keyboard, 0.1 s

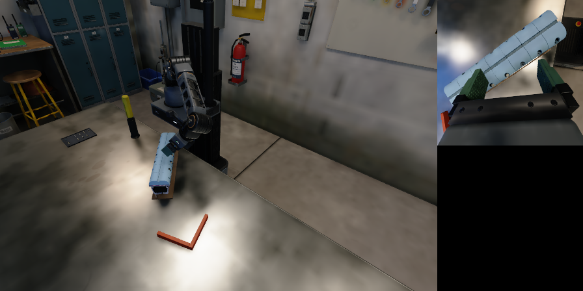R -177 571 727, -62 74 27, 39 0 92, 94. Base. Camera 1476, 1 62 79, 100 -2 0

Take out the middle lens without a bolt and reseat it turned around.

> a2 w1 k1 e3 l2
